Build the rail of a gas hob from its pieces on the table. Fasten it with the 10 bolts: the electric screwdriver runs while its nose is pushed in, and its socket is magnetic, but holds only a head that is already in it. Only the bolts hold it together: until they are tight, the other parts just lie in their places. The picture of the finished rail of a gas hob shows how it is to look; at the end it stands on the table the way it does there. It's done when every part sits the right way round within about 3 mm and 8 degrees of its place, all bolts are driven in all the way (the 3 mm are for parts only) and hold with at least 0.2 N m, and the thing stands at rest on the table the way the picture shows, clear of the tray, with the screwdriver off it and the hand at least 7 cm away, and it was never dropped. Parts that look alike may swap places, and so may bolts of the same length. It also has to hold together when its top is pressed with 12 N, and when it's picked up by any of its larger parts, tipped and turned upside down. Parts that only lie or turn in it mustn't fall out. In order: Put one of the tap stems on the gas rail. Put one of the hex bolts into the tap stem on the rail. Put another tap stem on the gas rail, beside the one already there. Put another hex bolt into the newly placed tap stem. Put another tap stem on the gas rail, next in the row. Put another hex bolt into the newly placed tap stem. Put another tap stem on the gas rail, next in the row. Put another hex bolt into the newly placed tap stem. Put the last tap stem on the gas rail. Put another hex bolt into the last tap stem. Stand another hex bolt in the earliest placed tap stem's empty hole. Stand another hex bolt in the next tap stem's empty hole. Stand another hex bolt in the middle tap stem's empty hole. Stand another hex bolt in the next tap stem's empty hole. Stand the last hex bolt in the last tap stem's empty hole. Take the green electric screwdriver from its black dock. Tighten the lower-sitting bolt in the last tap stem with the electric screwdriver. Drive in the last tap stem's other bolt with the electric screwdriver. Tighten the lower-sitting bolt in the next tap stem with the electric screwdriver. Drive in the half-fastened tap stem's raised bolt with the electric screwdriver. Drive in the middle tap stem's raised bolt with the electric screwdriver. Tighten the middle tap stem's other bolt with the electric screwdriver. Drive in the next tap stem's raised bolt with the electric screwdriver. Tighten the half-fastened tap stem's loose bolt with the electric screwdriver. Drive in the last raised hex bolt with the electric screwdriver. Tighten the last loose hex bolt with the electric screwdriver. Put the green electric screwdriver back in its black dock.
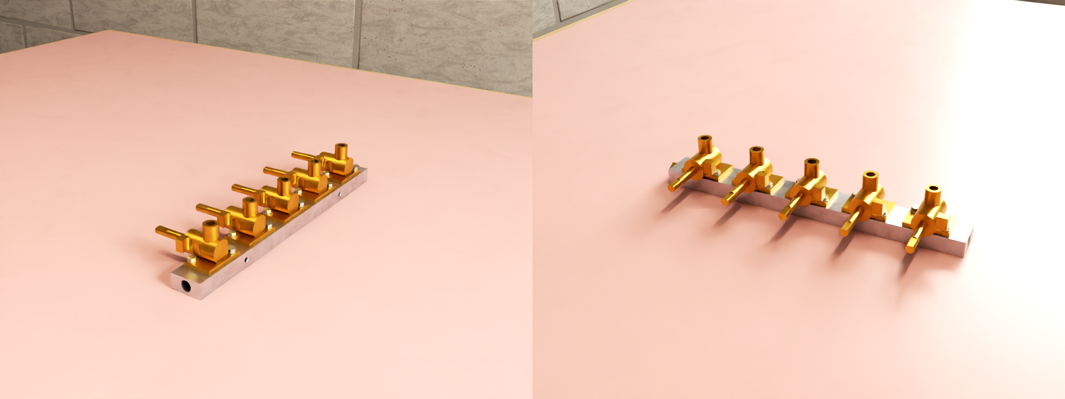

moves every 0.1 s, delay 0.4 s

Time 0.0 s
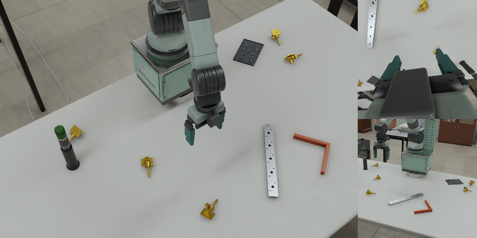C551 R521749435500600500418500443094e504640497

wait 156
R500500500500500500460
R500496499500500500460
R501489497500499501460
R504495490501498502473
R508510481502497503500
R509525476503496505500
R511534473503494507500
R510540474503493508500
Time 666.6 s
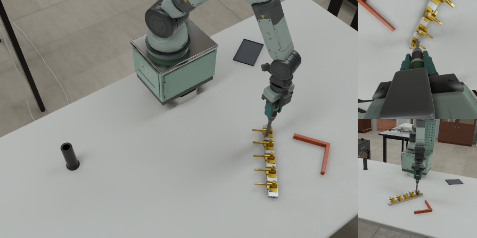C551 R583777478501600500418500443032e544652506

hold
R499504501
R499505501
hold
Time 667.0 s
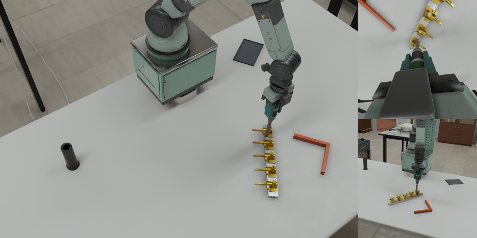C551 R583778478501600500418500443032e544653506

hold
R499504501
hold
hold
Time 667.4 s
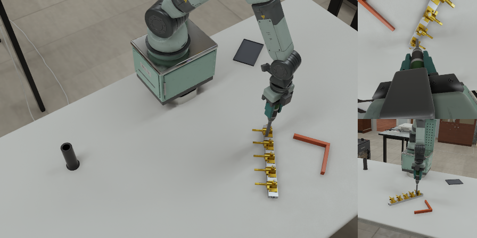C551 R583778478500600500418500442032e544653506

R499505501
hold
hold
hold
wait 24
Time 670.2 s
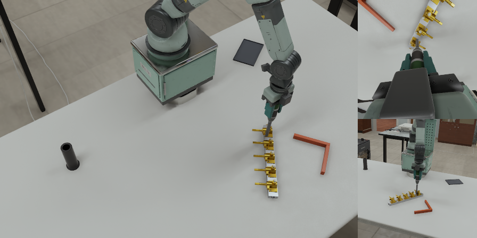C551 R583778478500600500418500443032e544653506

hold
hold
hold
hold
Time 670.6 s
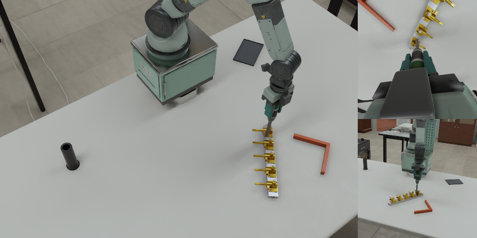C551 R583778478500600500418500443032e544653506

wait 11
R499498500
R500482500
R500470500
R501468499
R502476496
R506487490
R510495485
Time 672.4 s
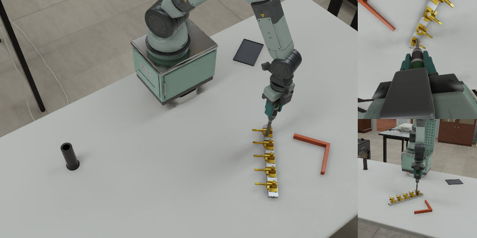C551 R583775478500600500418500443032e542651507

R510499484
R509501486
R505500492
hold
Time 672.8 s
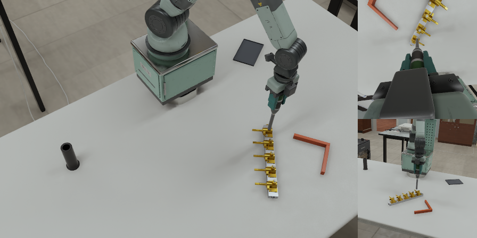C551 R585765476500600500418500443032e538647509

R500499500
hold
hold
hold
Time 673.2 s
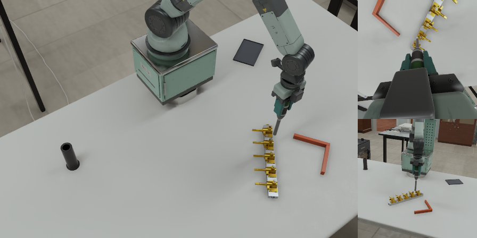C551 R588765471500600500418500443032e541650506

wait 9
R500502500
R498510502
R498515503
R499513502
R500510501
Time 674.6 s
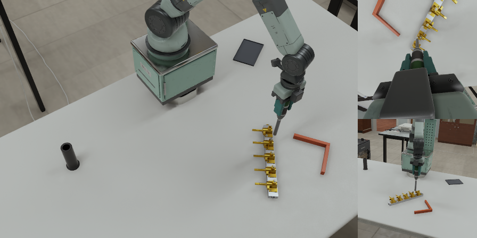C551 R588765471500600500418500443032e540650506

R499509500
R500508500
R500506500
R500504500
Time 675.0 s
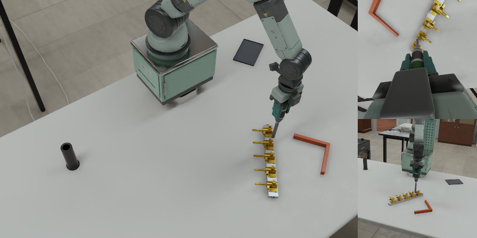C551 R587771471500600500418500443032e542652505

R500503500
R500502500
hold
hold
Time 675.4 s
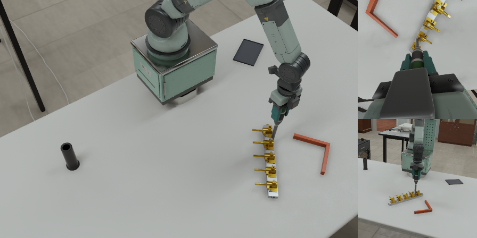C551 R587774471500600500418500443032e544654504

hold
hold
hold
hold
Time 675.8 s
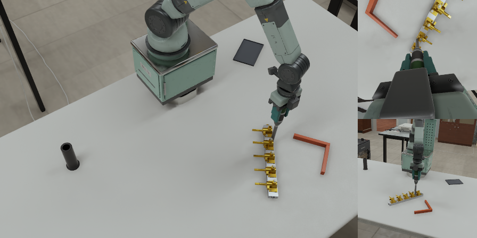C551 R587775471500600500418500443032e544654503

R500501500
R500503500
R499504501
hold
R499503501
R499504501
hold
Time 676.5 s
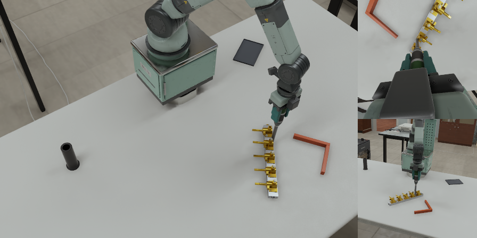C551 R588775471500600500418500443032e545654503

R499504501
R499504501
hold
R499505501
hold
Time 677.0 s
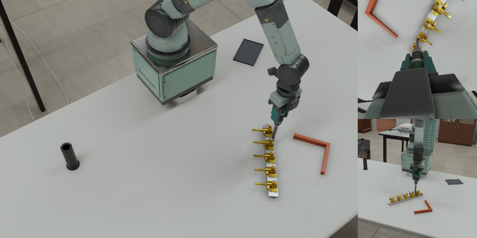C551 R587776471501600500418500443032e545655503

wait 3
R498505502
hold
hold
R499505501
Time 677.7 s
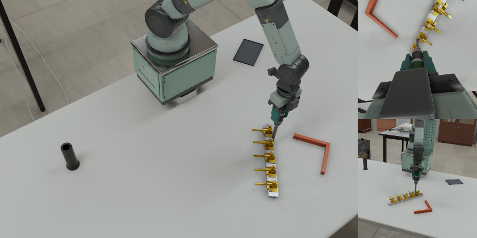C551 R587776471501600500418500443032e545655503

hold
hold
hold
hold
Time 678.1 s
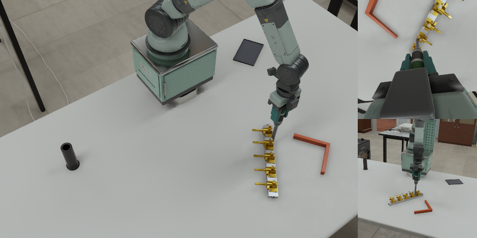C551 R587776471501600499418500443032e545655503

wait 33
R499504501
R499501501
R499499501
R499498502
R498498502
hold
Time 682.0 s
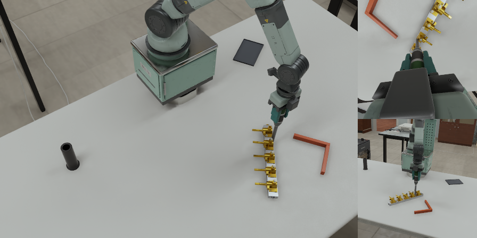C551 R587776471501600500418500443032e545655503

hold
hold
R501500500
hold
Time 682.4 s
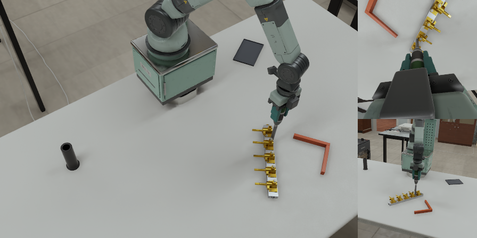C551 R587775472500600500418500443032e544654504

R500501499
R500502499
hold
R500503500
hold
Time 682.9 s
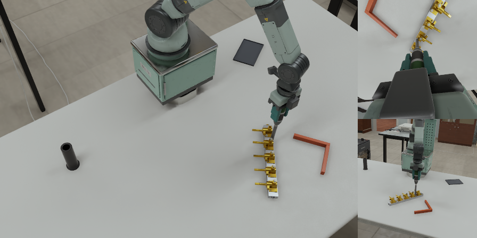C551 R587775472500600500418500443032e544654503

hold
R500502500
hold
hold
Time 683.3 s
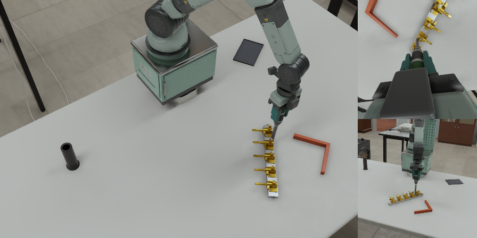C551 R587775471500600500418500443032e544654503

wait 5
R499503500
R499504500
hold
R499504501
hold
R499504501
R499504500
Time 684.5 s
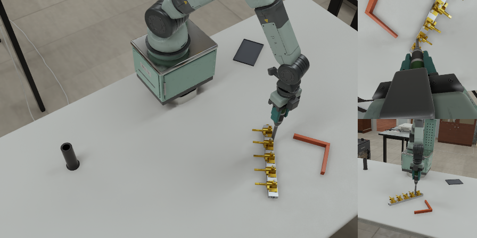C551 R587775471500600500418501443032e545655503

R499505500
hold
hold
hold
hold
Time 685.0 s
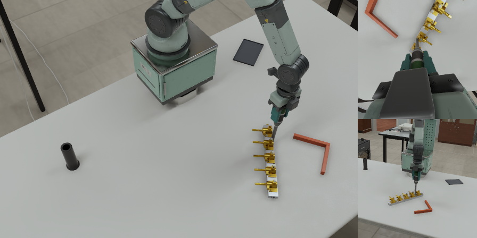C551 R587776471501600500418500443032e545655503

R499505501
hold
hold
hold
hold
hold
hold
hold
hold
hold
hold
R499504501
hold
R499505501
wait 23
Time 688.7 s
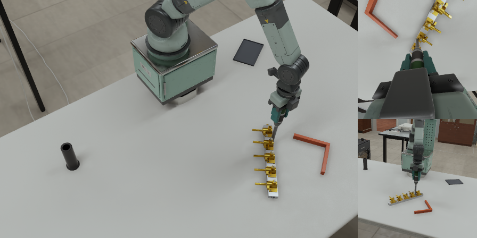C551 R587776471501600500418500443032e545655503

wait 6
R499503501
R499500500
R499498501
R499498501
R499498501
R499498501
hold
hold
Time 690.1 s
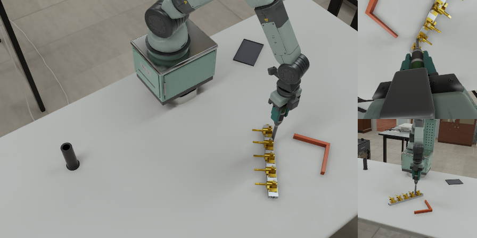C551 R587775472500600500418500443032e544654503

R500500499
hold
R501500499
hold
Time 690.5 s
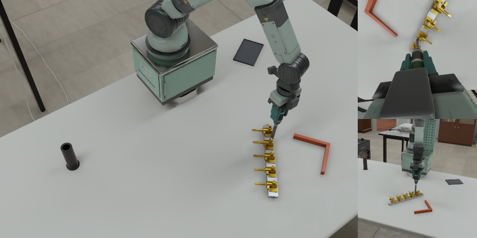C551 R587775472500600500418500443032e544654503

R500501500
R500502500
hold
hold
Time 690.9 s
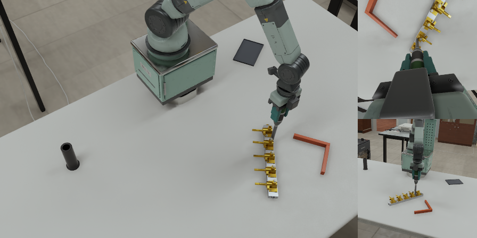C551 R587775471500600500418500443032e544654503

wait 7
R500502500
R500503500
R499504501
R499504501
R499504501
hold
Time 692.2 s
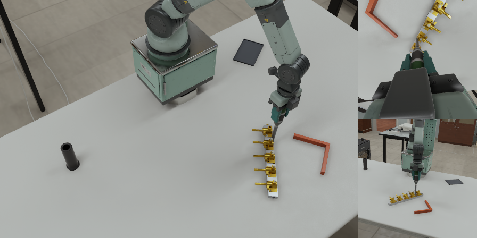C551 R588775471500600500418500443032e545654503

R499504501
hold
R499505501
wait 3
R499505501
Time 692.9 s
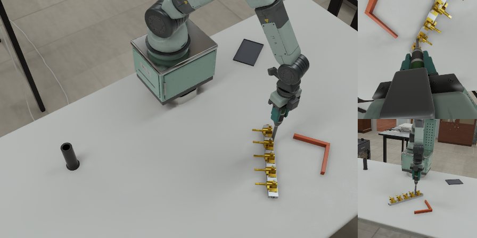C551 R587776471500600500418500443032e545655503

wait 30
R499506501
R499505501
hold
hold
hold
hold
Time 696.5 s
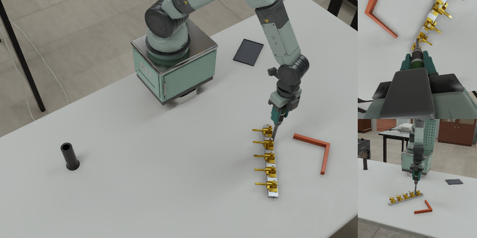C551 R588776471500600500418500443032e545655503

hold
hold
hold
hold
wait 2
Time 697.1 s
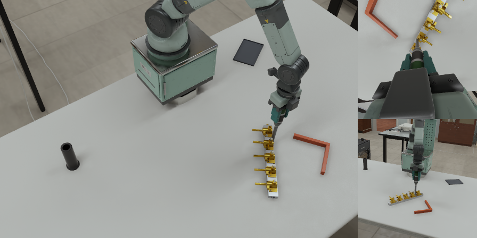C551 R588776471500600500418500443032e545655503

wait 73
R498505501
hold
R497505502
R497504502
hold
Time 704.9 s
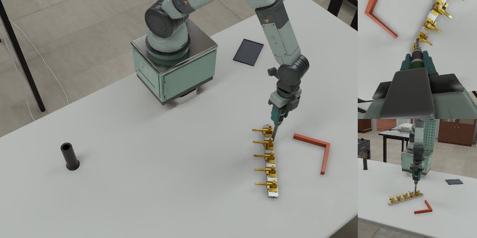C551 R588776471501600500418500443032e545655503

R498503502
hold
R498503502
R498502502
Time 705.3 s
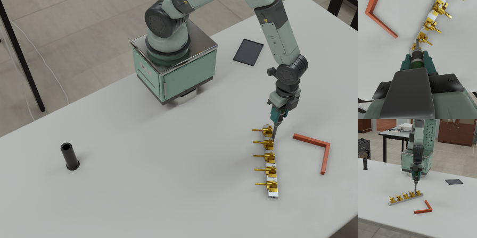C551 R587776472501600499418501443032e545654503

hold
R498502501
R498501501
R498500501
R499500501
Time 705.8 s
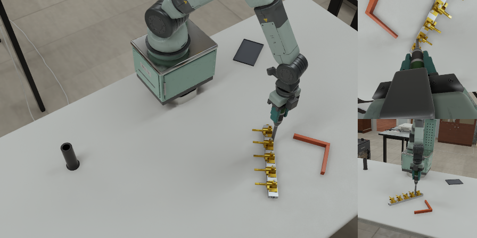C551 R587776472501600499418501443032e544654503

R499500501
R500500500
R500499500
hold
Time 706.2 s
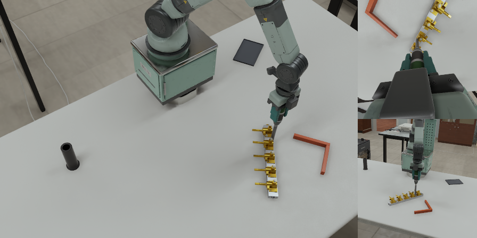C551 R587775472501600500418501443032e544654503

hold
hold
hold
hold
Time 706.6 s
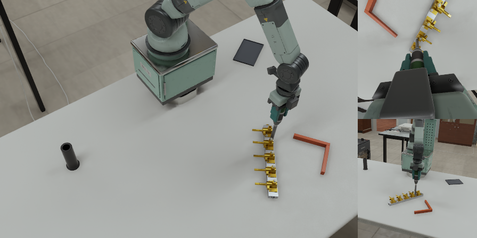C551 R587775472500600500418500443032e544654503

hold
hold
hold
hold
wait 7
